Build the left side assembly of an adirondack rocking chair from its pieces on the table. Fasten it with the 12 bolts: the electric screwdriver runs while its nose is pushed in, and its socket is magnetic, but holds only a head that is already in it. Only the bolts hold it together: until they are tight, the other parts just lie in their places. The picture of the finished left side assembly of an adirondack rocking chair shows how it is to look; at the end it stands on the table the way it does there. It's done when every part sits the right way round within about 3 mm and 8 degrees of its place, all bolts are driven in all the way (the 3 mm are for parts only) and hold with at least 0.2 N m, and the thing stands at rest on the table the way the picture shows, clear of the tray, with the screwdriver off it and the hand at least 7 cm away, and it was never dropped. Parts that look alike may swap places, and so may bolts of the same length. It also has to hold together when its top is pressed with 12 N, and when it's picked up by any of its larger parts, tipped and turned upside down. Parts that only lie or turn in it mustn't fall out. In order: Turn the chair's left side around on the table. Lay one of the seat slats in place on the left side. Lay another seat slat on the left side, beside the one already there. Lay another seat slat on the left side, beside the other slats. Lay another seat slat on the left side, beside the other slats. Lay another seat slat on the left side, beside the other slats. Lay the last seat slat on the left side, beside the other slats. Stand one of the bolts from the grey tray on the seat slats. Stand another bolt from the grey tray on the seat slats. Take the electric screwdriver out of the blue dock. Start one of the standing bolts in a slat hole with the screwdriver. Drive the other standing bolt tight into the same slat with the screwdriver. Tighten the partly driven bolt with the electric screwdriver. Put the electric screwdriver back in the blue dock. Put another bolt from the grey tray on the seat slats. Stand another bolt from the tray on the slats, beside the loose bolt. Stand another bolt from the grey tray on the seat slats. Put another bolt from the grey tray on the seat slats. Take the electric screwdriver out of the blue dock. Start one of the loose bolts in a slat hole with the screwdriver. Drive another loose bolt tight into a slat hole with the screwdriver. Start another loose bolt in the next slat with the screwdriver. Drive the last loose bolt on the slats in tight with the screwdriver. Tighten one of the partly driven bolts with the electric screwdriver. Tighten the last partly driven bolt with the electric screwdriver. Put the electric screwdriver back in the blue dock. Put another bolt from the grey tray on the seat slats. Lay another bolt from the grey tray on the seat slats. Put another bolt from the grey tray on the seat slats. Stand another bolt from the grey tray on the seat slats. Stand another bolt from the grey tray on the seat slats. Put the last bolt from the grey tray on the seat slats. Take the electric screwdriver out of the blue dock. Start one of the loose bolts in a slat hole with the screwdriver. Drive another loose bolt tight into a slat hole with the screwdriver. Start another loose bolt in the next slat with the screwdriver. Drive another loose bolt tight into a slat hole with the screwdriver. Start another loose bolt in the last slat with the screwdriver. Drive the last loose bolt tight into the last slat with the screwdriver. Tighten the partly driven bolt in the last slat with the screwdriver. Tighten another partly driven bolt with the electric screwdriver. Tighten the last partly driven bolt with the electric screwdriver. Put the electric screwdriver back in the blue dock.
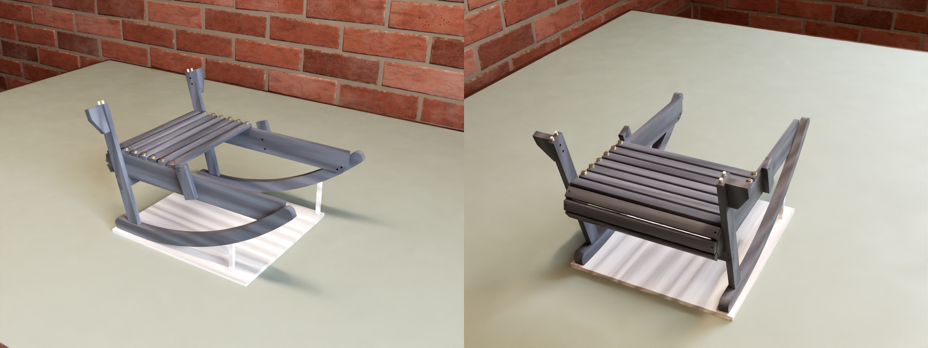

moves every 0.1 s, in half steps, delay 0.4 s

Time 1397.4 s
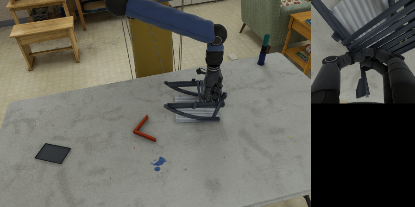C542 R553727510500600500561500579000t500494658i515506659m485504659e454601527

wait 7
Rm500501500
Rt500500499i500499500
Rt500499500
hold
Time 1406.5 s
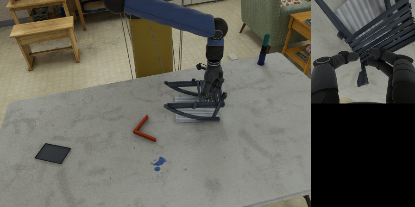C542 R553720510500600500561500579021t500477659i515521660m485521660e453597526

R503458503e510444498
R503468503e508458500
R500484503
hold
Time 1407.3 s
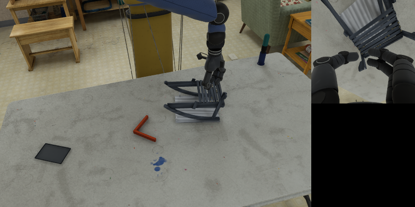C542 R553705510501600500561499579021t500477659i515521660m485521660e454579524

B500501500
B498507500
B495516500
B493525500
B490533500
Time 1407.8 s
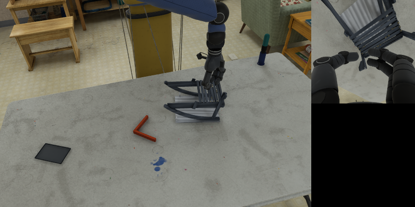C542 R553705510501600501561499579021t500477659i515521660m485521660e453579524

B487541500
B486549500
B484554499
B482559499
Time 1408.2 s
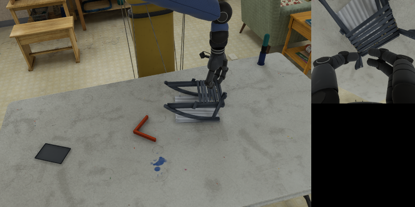C542 R559705513501600501561499579021t500477659i515521660m485521660e460579527

B481563500
B481566500
B481566500
B480566500
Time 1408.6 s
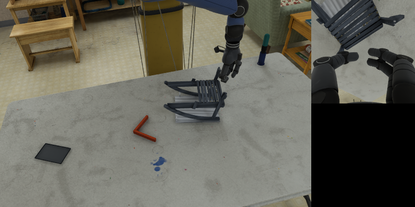C542 R575705522501600501561499579021t500477659i515521660m485521660e478579538

B481563500
B482560500
B483556500
B485550500
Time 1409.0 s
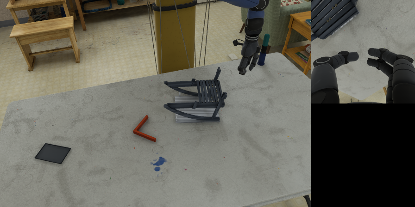C542 R603705537501600501561499579021t500477659i515521660m485521660e504579552

B487544500
B490536500
B492527500
B494518500
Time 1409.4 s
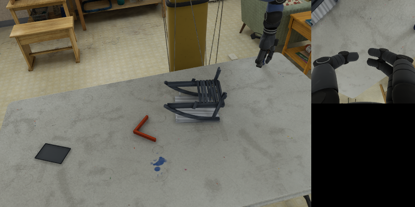C542 R627705551500600501561499579021t500477659i515521660m485521660e527579565

B497509500
hold
hold
hold
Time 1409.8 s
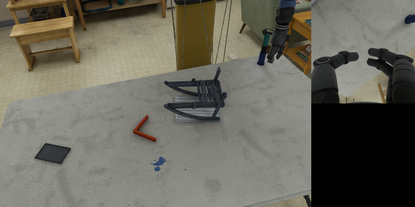C542 R642705559500600500561500579022t500477659i515521660m485521660e542579573

hold
hold
hold
hold
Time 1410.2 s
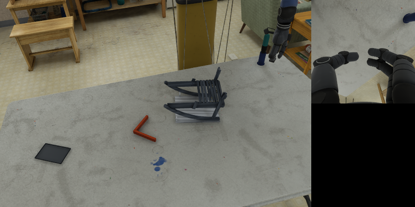C542 R644705560500600501561499579022t500477659i515521660m485521660e544579575

hold
hold
hold
hold
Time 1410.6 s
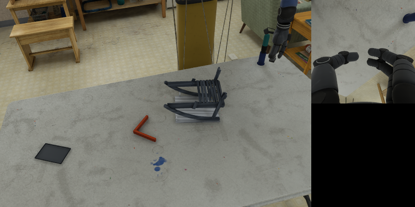C542 R644705560501600501561499579022t500477659i515521660m485521660e544579575

hold
hold
hold
hold
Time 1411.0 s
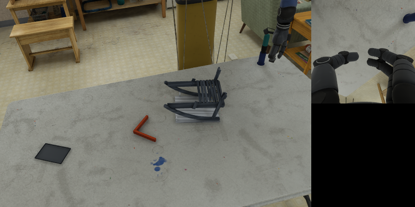C542 R643705560501600501561499579022t500477659i515521660m485521660e544579575

R502496507t500494500i500506500m500506500
R503496514500496500500t500486501i500514501m500514501
R505494527500492500500t500484508i500521514m500521514
R505490544500490500500t500482516i500519516m500519516
R509486561499486501500
R514484579499480501500
R515484592500476500500t500498502m500500501
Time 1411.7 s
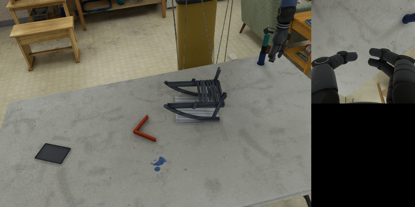C542 R644705561501600501560499580033t500471659i515527660m485527661e544579575

R513484597500476500500t500498500e518488504
R511484599500474500500t500500499
R511482602500472500500
R513478600500474500500
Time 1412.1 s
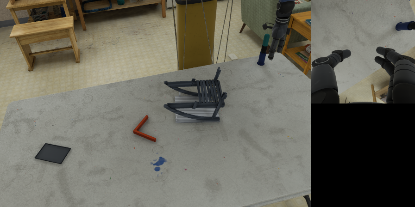C542 R646703574500600500551500586070t500454675i515546676m485546676e545577575

R513482603501474501500
R513482600501474501500e543488513
R514484596499476501500e550470517
R514486590500478500500e557450521
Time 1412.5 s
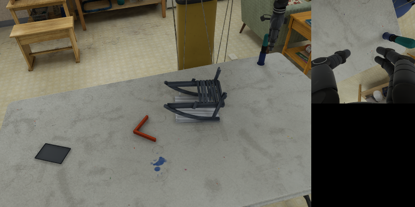C542 R648700592501600499536501593071t500453675i515546676m485546676e549574576

R509490575501482501500
R506484552501486501500
R501496540501490501500
R502492524500494500500
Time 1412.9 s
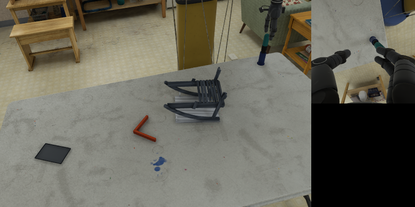C542 R651696613501600499517501599070t500453675i515546676m485546676e559570579

hold
hold
hold
hold
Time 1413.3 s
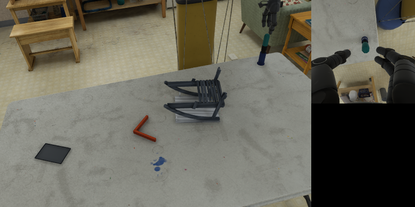C542 R653694628501600499504501600070t500453675i515546676m485546676e567565582

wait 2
Rt500494502i500505502m500505502
Rt500482505i500518504m500518504
Rt500467504i500533503m500534503
Rt500463500i500535500m500535500
Rt500474497i500522498m500522498
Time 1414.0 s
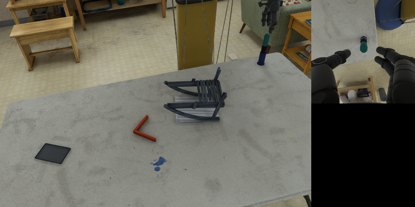C542 R653693630501600499502501600071t500453675i515546676m485546677e568565582

Rt500488497i500513497m500513497
Rt500496498
Rt500498499i500504499m500504499
hold
